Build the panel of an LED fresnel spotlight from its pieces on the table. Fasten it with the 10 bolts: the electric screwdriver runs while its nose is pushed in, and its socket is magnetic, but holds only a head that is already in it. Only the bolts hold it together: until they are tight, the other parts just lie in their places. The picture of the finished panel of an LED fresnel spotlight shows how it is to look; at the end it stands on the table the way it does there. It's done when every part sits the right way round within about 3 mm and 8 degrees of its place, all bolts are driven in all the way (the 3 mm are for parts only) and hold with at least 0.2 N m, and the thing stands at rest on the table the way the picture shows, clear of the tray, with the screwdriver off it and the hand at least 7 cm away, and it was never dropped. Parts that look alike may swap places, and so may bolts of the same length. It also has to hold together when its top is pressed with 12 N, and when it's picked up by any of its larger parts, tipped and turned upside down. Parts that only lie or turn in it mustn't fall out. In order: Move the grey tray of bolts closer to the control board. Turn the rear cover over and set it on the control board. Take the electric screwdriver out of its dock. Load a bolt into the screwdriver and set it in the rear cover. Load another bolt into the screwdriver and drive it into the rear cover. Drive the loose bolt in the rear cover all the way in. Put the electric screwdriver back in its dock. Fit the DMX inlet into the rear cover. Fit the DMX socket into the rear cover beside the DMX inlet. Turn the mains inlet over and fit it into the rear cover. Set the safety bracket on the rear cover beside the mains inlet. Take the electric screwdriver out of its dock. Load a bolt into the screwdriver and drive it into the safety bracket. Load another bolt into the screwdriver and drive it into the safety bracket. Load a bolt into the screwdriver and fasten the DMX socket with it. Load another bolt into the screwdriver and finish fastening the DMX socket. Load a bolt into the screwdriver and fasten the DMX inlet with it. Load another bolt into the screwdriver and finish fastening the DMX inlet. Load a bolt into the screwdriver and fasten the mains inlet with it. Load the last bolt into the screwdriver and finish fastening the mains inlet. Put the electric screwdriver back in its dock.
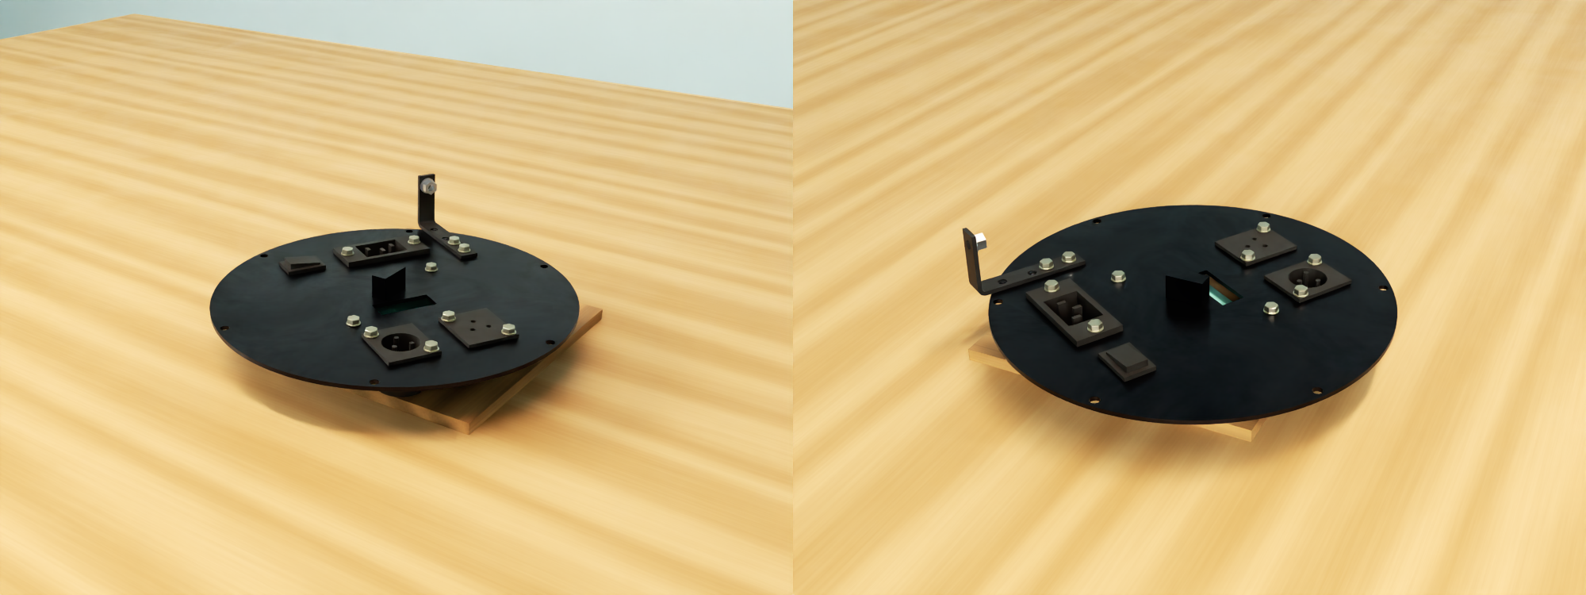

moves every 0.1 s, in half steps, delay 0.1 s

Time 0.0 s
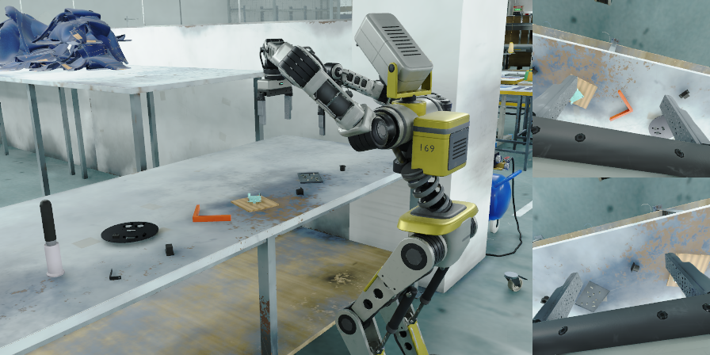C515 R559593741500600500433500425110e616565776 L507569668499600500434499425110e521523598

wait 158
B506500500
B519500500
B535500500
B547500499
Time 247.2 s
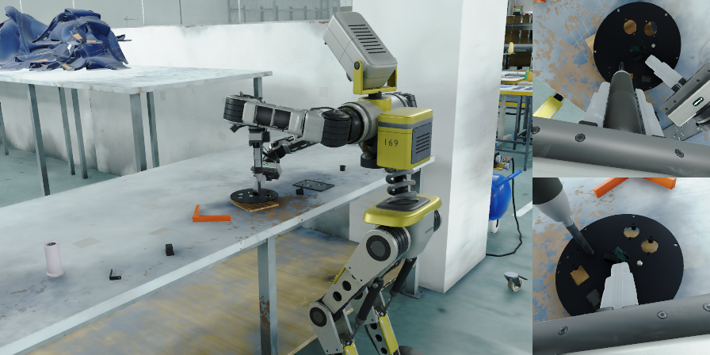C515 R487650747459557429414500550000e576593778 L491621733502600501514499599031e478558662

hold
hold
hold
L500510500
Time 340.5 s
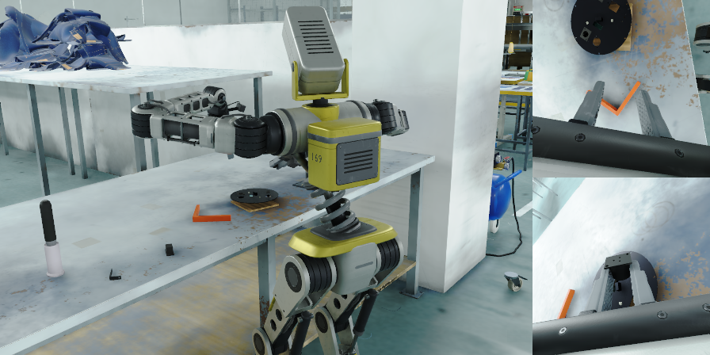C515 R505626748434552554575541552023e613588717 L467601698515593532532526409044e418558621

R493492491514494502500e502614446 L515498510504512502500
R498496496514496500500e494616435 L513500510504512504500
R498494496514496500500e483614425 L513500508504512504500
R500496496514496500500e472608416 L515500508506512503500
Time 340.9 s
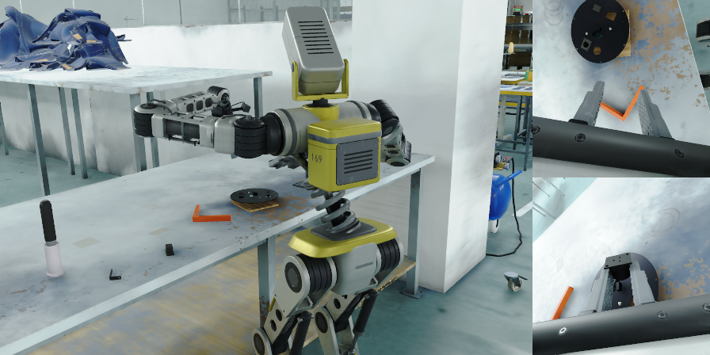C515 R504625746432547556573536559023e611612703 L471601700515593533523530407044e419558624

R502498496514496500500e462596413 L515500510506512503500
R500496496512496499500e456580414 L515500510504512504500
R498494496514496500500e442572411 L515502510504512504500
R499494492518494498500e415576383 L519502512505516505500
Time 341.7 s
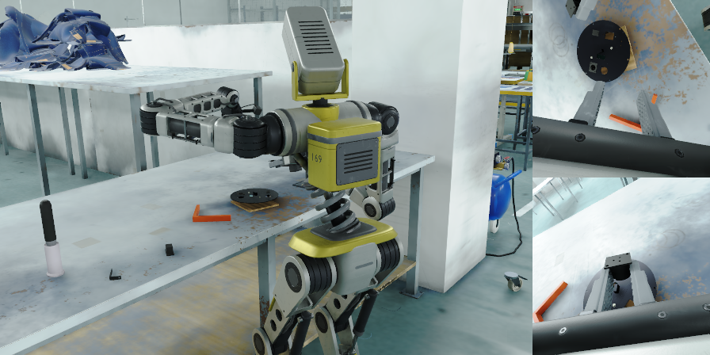C515 R504624743428535561568518571023e588639666 L479602705517591537499538407044e421558630

R496494485523492497500 L524502517507520507500
R492492481529492497500e511502471 L532502520509526509500
R492490467551490494500e509506441 L554502535516544516500
R494488453572488490500e519502428 L571502549522556521500
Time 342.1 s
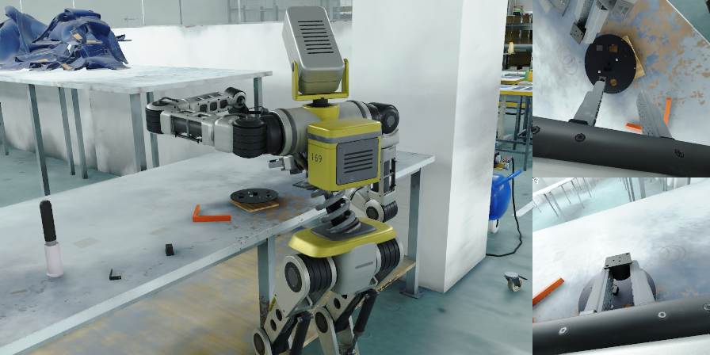C515 R503622738425520563563494577023e589641655 L487602711519589541472545415044e426558638

R496486451574492491500e526498435 L569510548522552521500
R497488457561496491500e526494455 L556520541516540518500
R498492468545500493500 L535526530511524511500
R499496478529500495500e514496486 L520524520505512505500
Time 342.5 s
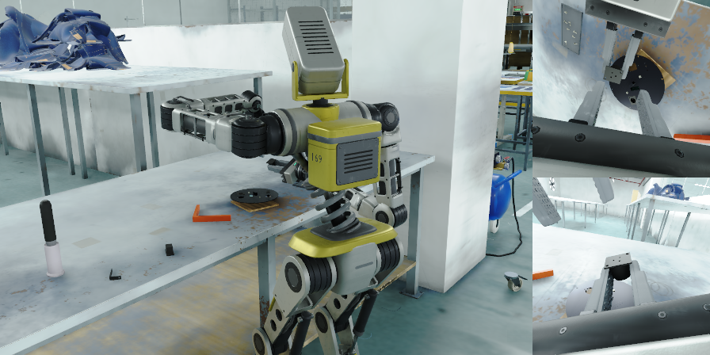C515 R502620730423497564559459569023e593640645 L499605719520587545443548433044e433559646

R499500490512500497500 L509520511
L503514508
hold
hold
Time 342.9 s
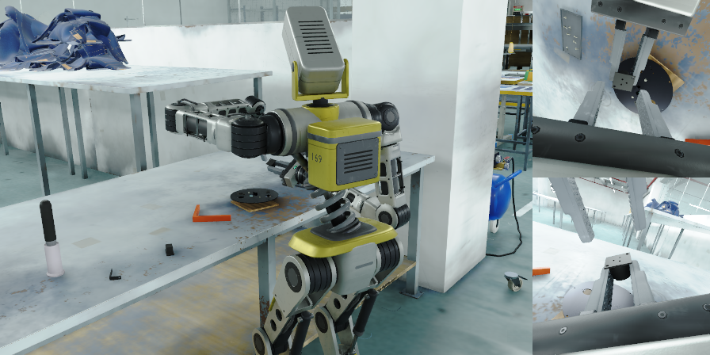C515 R502619728423493564559452565023e594640643 L501609722521587545441548435044e435561649

hold
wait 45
L500504500
L502510502
L504516504
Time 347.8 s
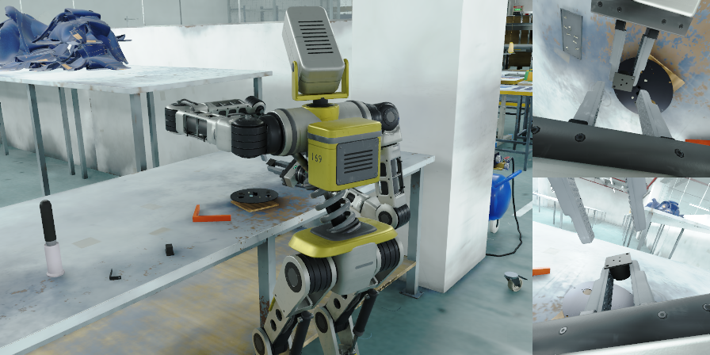C515 R502619728423493564559452565023e594640643 L501609722521587546441548435044e435561649

L505520507500498502500
L505520509
L505520509
L503518506
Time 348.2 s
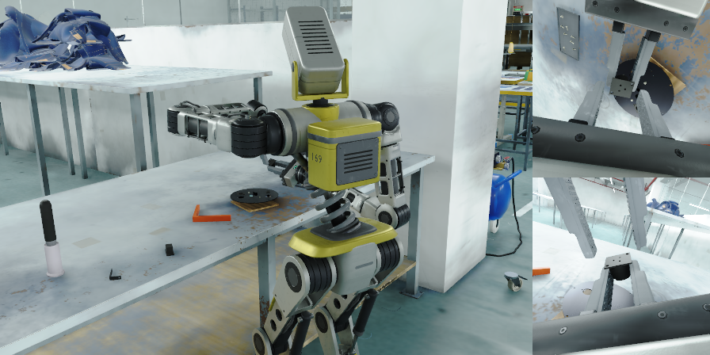C515 R502619728423493564559452565023e594640643 L502614724520587546441548435044e437564651

L503514506
L501508506
L500504504
L500502500
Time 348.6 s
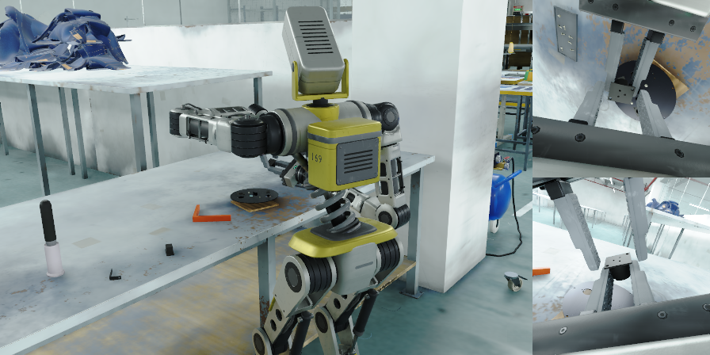C515 R502619728423493564559452565023e594640643 L503616725520587546441548435044e438565652

hold
L500500500502500500460
L500500500502500500460
L500500500500500500460
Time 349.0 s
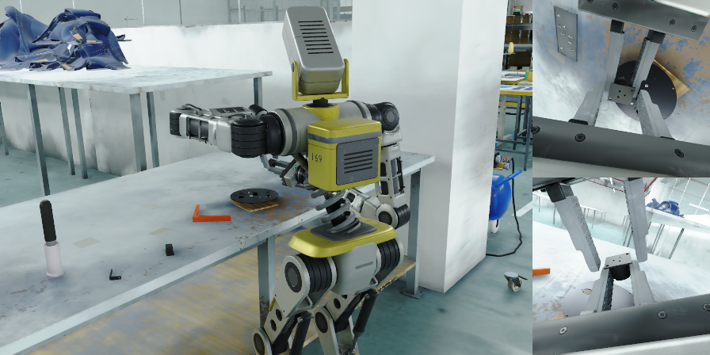C515 R502619728423493564559452565023e594640643 L503617725520586546441548435030e438565652

hold
hold
R500500500502500500500
hold
hold
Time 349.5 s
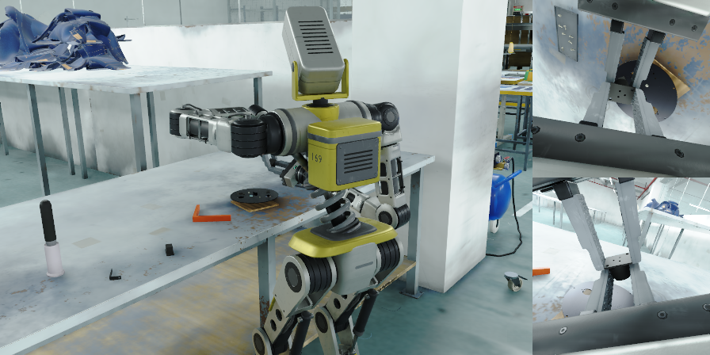C515 R502619728423493564559452565023e594640643 L503617725520586546441548435030e438565652

hold
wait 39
R500500500500500500518
hold
hold
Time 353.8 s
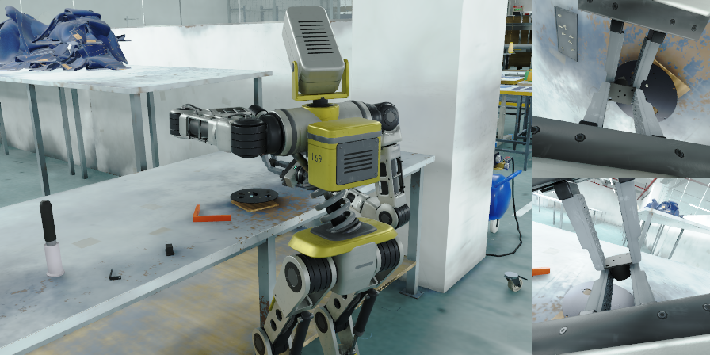C515 R502619728423493564559452565041e594640643 L503617725520587546441548435030e438565652

hold
R500500498
R507500495 L496498498498498500500
R513502489 L492496497496492498500
R522504482498500496500 L488496499493482491500
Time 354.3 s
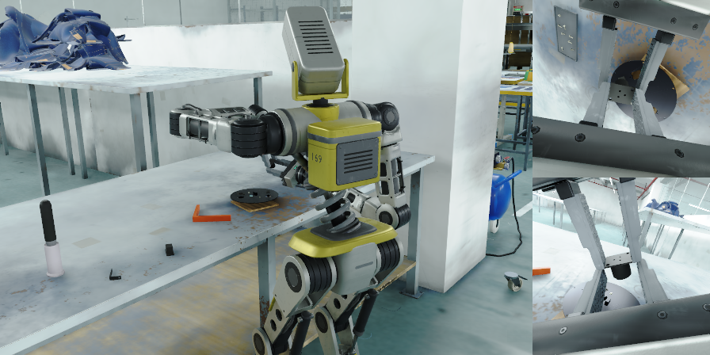C515 R503619727423492564559452565041e595640643 L502616725519587546442548434030e438565652

R529506479495498487500 L482502502488468484500
R530508481489492475500 L473514507481452478500
R532512488484488462500 L469522510475440473500
R527512497478486451500 L466528512473432473500
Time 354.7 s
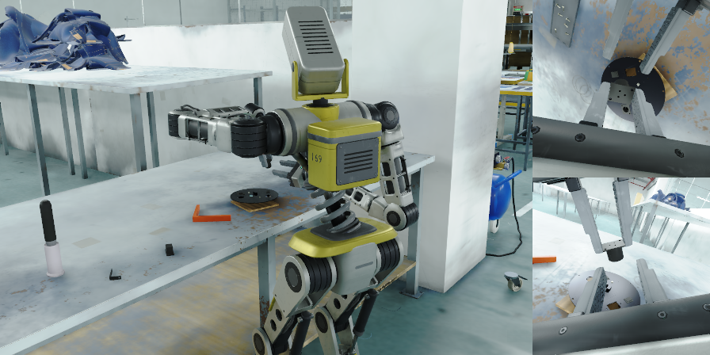C515 R508621723421503562552449569041e600638640 L498617725519589542465546419030e437566651

R522512503475482443500 L466530514473430475500
R521512507473478440500 L466534516475426477500
R525512507471476440500 L464534518473422477500
R528508505471476442500 L462534518472420479500
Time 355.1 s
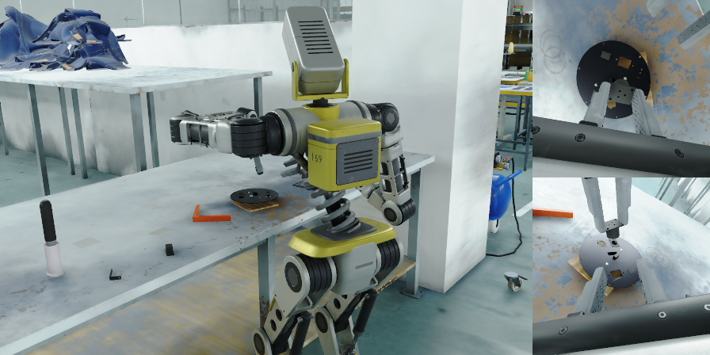C515 R514623723425550544516449584041e600638666 L490625729517593532528526408030e439572653

R528508505472474446500 L462532518472420481500
R526506505473472455500e498446623 L462532516474420483500
R526504505474474461500e515434611 L462532516474420483500
R530500506476474467500e521432591 L462530516475420487500
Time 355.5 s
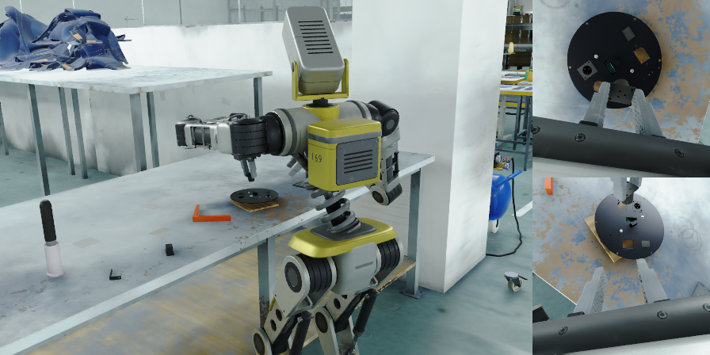C515 R519625724441578521486464592041e598630687 L482631732515596522574504433030e442574655

R530498506477476473500e522436573 L466530514477422489500
R527498507478476479500e518444554 L470532513481434494500
R523496507478478485500e513452540 L477532509484450496500
R519496506481480492500e515460530 L485528506490468497500
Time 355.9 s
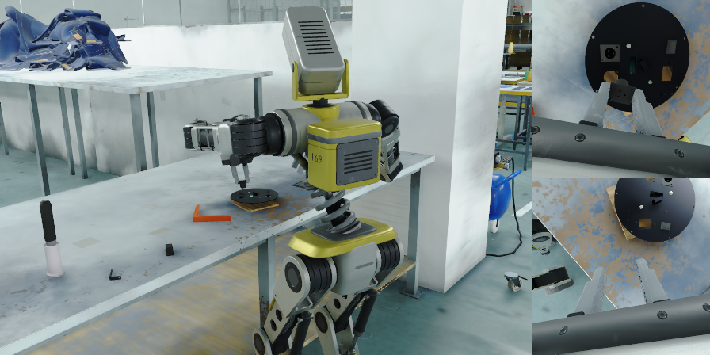C515 R526624726458591497463486592041e602617703 L475638735514598514598488484030e448577658

R517496506484484496500e518466522 L491524505496484500500
R513496506488488499500e516474516 L496518504498494500500
R510498503492492499500 L500514502
R504500500e508490503
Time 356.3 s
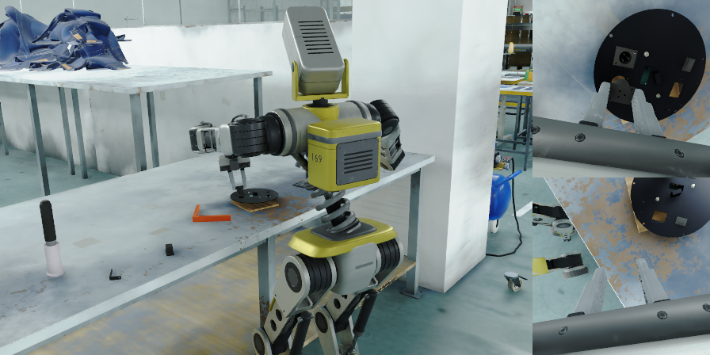C515 R530623727464591481452499588041e606609709 L472643736513599511599486501030e451580660

hold
hold
hold
hold
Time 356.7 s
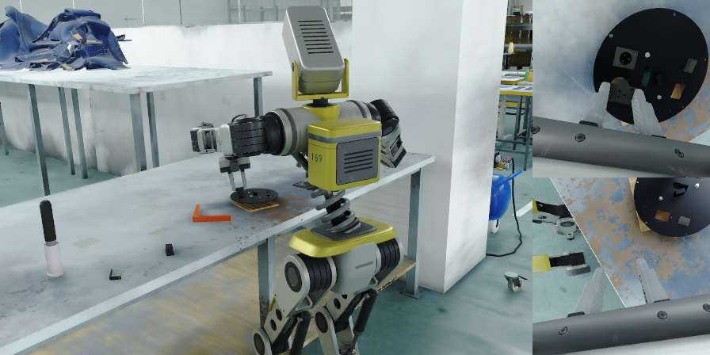C515 R530623727464591479450500587041e606607709 L473644736514599511599486501030e452580660

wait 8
L500502500
L500506500
L502508500
L502510498502500498500
L502510498
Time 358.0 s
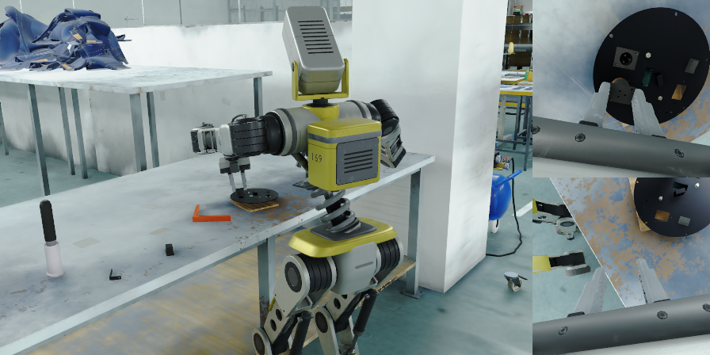C515 R530623727464591479450500587041e606607709 L473646736514598511599486501030e452581660

L500508500
L502506500
L500504500
L498502498
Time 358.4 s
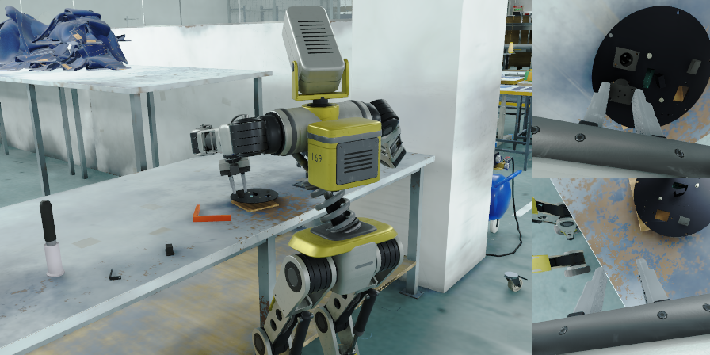C515 R530623727464591479450500587041e606607709 L473647736514598511599485500030e452582660

L498502498
L498502498
hold
L498500498
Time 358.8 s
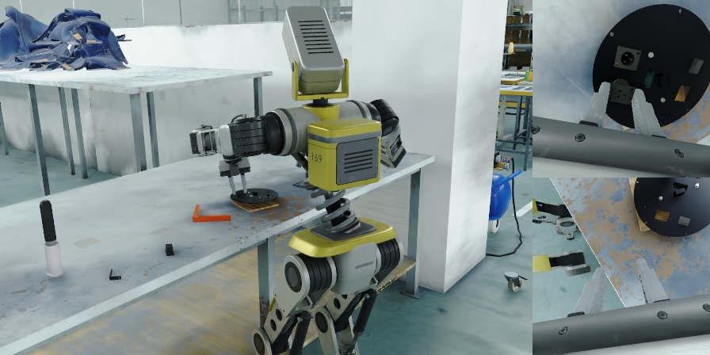C515 R530623727464591479450500587041e606607709 L472648736514598511599486501030e451582660

L498500498
L496500498498500502500
L496502500496500504500
L498502500493500507500
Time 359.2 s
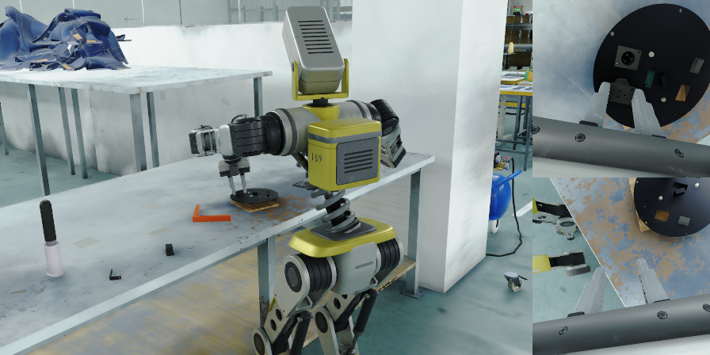C515 R530623727464591479450500587041e606607709 L472648736514598511599486501030e452582660

L500502500493500511500
L500502500493500511500
L502502500493500509500
L502502502493500509500
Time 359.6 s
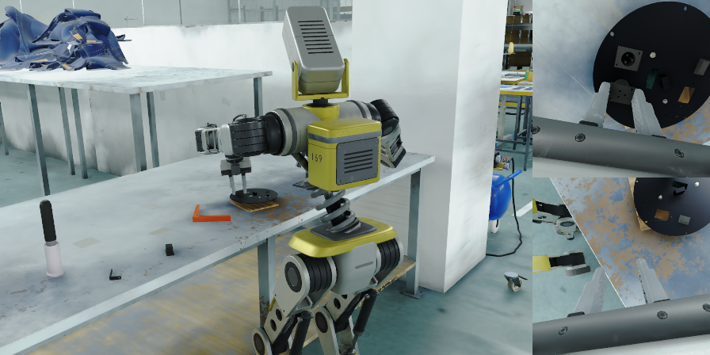C515 R530623727464591479450500587041e606607709 L472648736508600506600492501030e456581662

L502502502491500509500
L502502502493500509500
hold
L502502502498500504500
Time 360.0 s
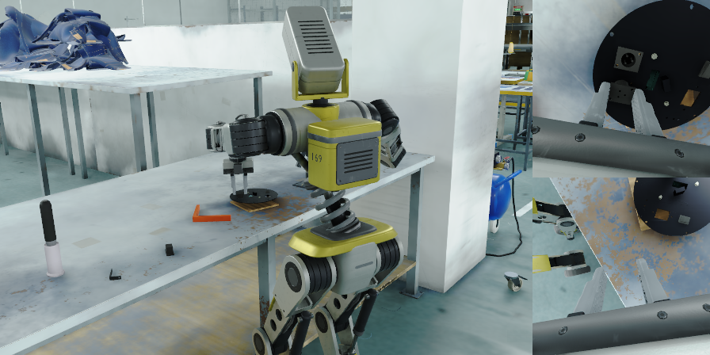C515 R530623727464591479450500587041e606607709 L473649736500600500600500501030e464580666

hold
hold
L502502502502500498500
hold
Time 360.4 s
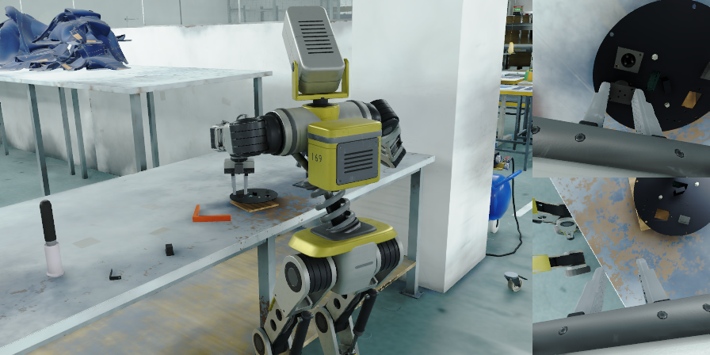C515 R530623727464591479450500587041e606607709 L473649736499600499600501502030e466580666

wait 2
L502500500
L502502500
L502504500
L500508500
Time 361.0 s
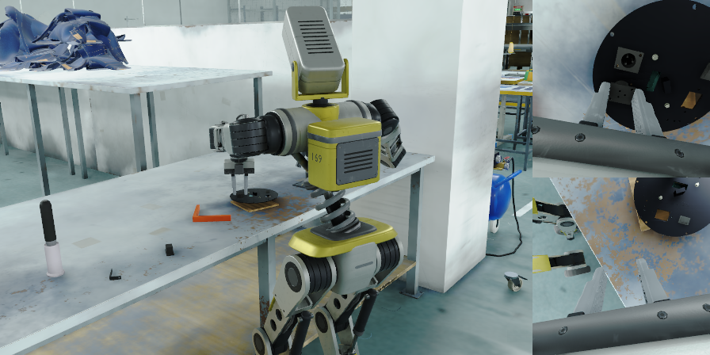C515 R530623727464591479450500587041e606607709 L473649736500600499600500502030e465581666

L500510500
L500512500
L500510500
L500508500
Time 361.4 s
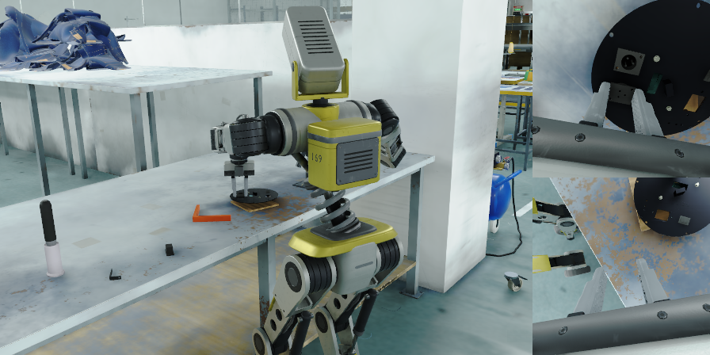C515 R530623727464591479450500587041e606607709 L473651736500600500600500502030e466582666

hold
L500504500
hold
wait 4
L500502498500500500515
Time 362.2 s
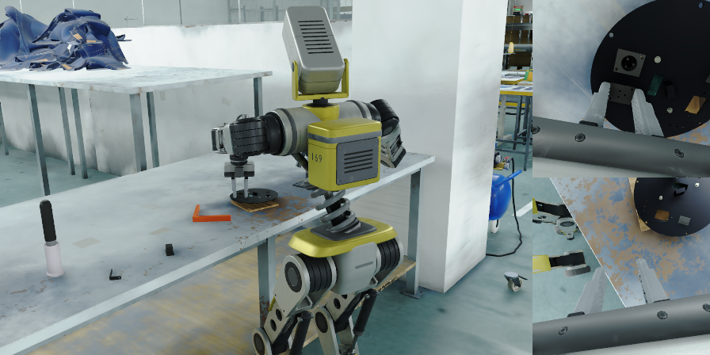C515 R530623727464591479450500587041e606607709 L473652736500600500600500502030e467582666

L500502498500500500504
hold
L502502500
hold
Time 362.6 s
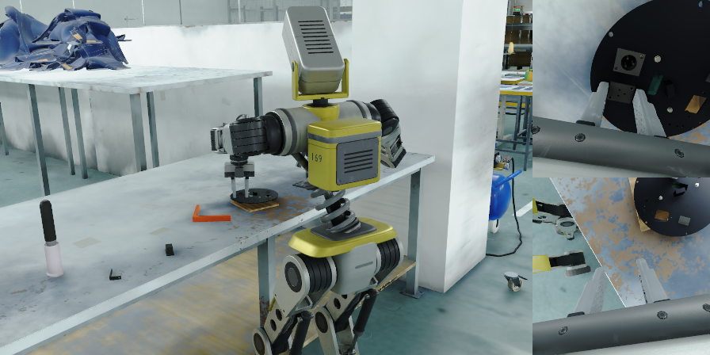C515 R530623727464591479450500587041e606607709 L473652736500600500600500501034e466582666

hold
L500498500
L498490500
L498476500
L500462502
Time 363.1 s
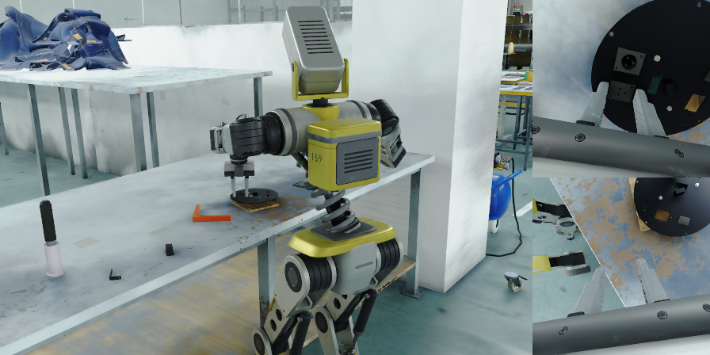C515 R530623727464591479450500587041e606607709 L473650736500600500600500501034e466582666

L500460502
L500468500
L500480500
hold
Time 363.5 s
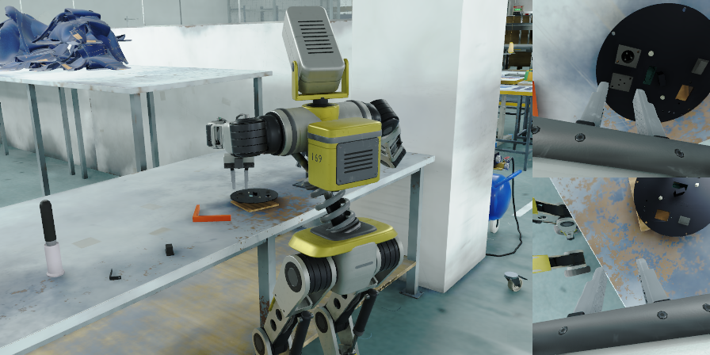C515 R530623727464591479450500587041e606607709 L473643736500600500600500502034e463578666

hold
hold
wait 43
L500498498
L498494496
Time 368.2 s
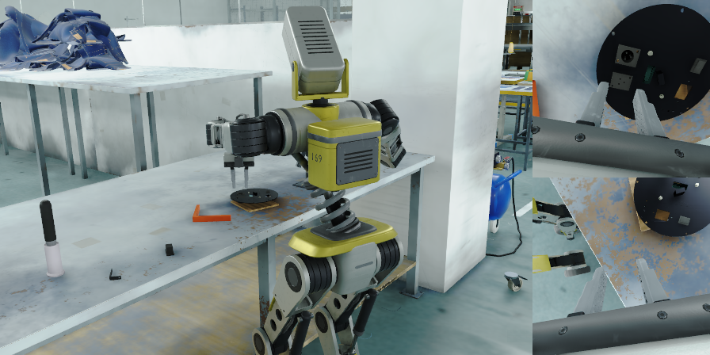C515 R530623727464591479450500587041e606607709 L473643736500600500600500502034e463577666

L493490489500500500524
L487488474500498500500
L481488457500496500500
L471490436500494500500
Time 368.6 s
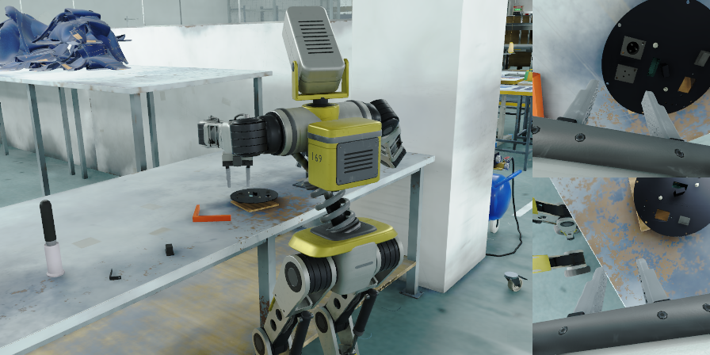C515 R530623727464591479450500587041e606607709 L470640731500600500600500503058e453576662

L465492419498492500500
L462496409498492500500
L461498407498492500500
L459500406500490498500
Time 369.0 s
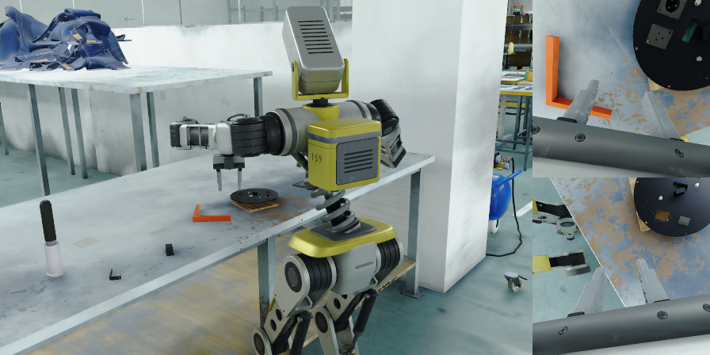C515 R530623727464591479450500587041e606607709 L464639715499600500600501508058e438574651

L459500406500490498500
L459502404498492500500e443490419
Re500502500 L459502406498492500500
L459502408498492500500
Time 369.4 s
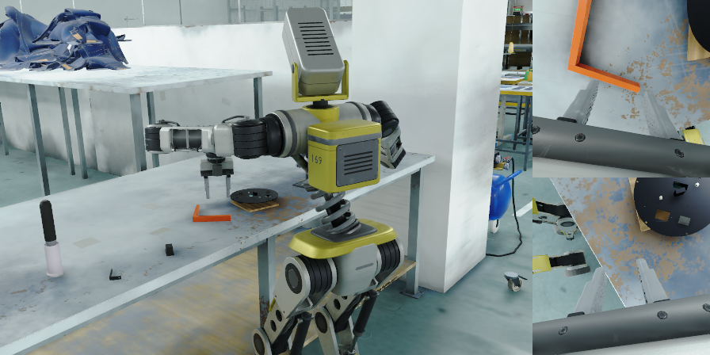C515 R530624727464591479450501587041e606608710 L454639692500600501599500515058e420572629

L457500408498492500500
R500502500500500500500 L459502408498492500500
L460498409500492500500
L462500409500490500500
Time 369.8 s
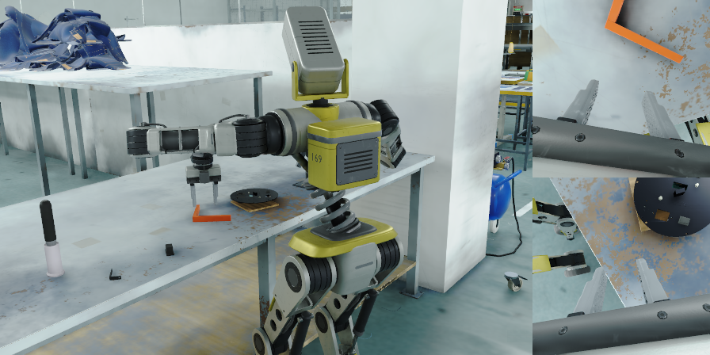C515 R530623727464591479450500587041e606608709 L444639672499600501598500521058e414571607

L460500409498490500500
L460500411498492500500
L460500409500492500500
L461500407500492500500
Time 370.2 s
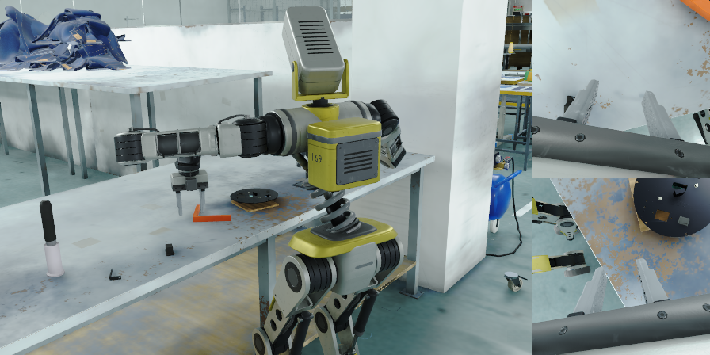C515 R530623727464591479450500587041e606608709 L437639654499600501596500527058e413570590

L459500406498492500500
L462502413498492500500
L467506424500494500500
L475510443500496500500
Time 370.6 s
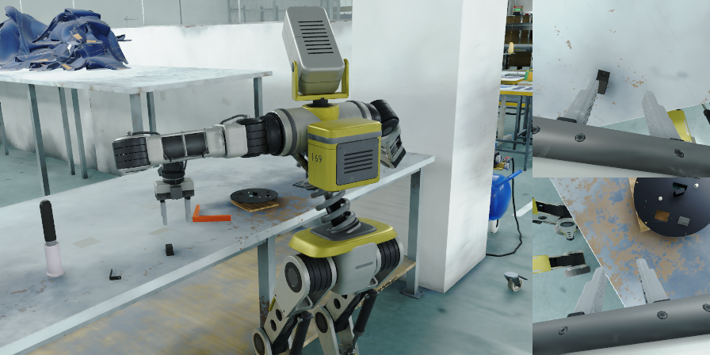C515 R530623727464591479450500587041e606608709 L428639633499600501594500533058e421568562

L483514460498496500500
L490514479
L495510491
hold
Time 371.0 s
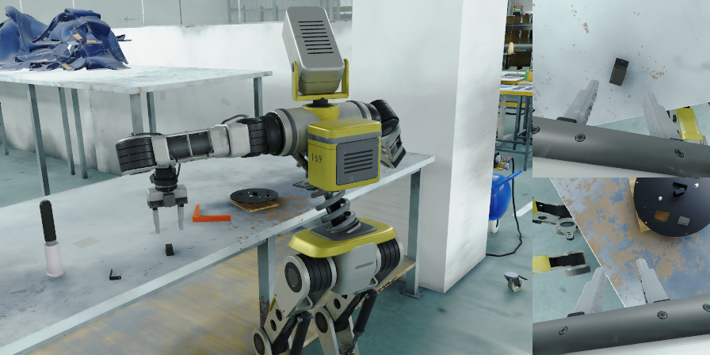C515 R530623727464591479450500587041e606608709 L425642627500600500594500535058e423567558

L500502500
hold
hold
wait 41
L500504500500500500478
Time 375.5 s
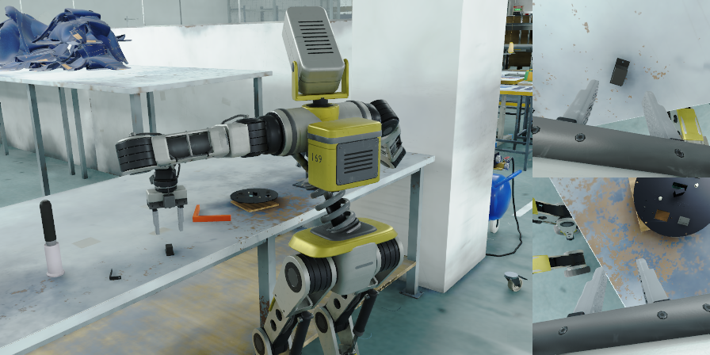C515 R530623727464591479450500587041e606608709 L425642627500600500594500535058e423567558

L498512500500504500500
L496524500500508498500
L496536498500510498500
L496542498500510500500
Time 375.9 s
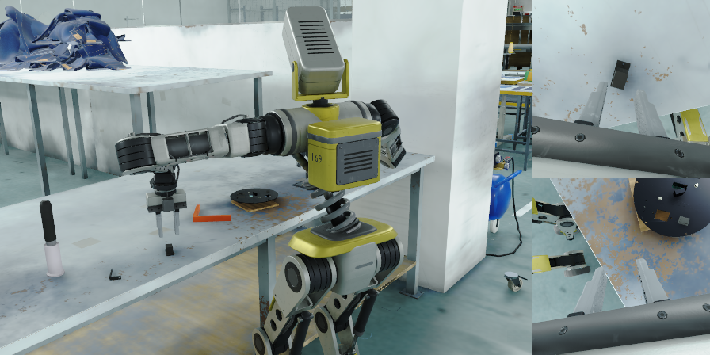C515 R530623727464591479450500587041e606608709 L425646627500600500595500531036e423567558

L498542502
L500536500500504500500
L500530498
L498522498
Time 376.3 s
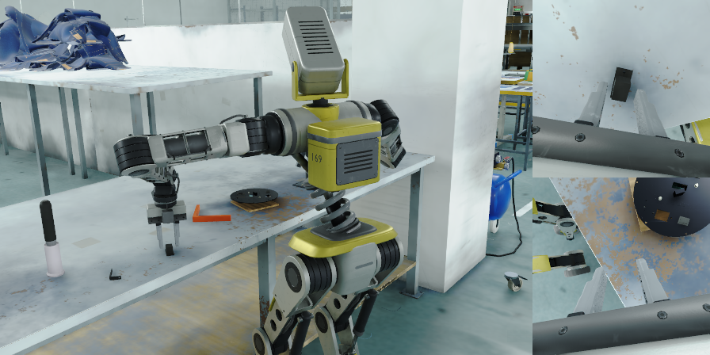C515 R530623727464591479450500587041e606608709 L424655627500600500596500527036e421569562

L498512500
L500504500
hold
L500500500502500500464
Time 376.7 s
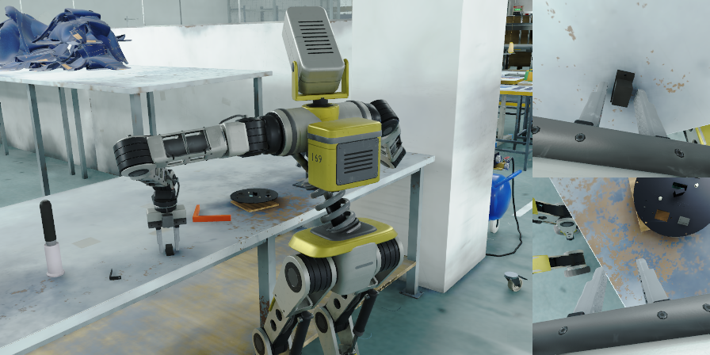C515 R530623727464591479450500587041e606608709 L424657627500600500596500527036e421569562

hold
L500500500500500500500
hold
hold
hold
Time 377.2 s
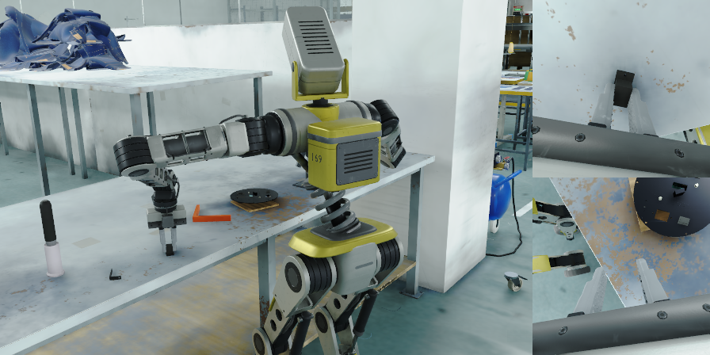C515 R530623727464591479450500587041e606608709 L424657627500600501596500527019e421569562

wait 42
R500500500500500500493
R494500499496506502500e506494501 L500494500
R486500496489514505500e510490503 L500486502
R473500491479526508500 L501476506500498498500
